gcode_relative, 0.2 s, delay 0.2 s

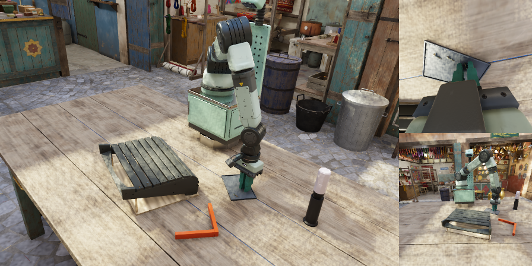R 217 332 18, 1 0 -100, 3 100 0, 13. Camera 998 838 713, -63 -62 -47, -71 70 5

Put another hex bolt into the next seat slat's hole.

G91 G1 X-0.5 Y0.4 Z0.3
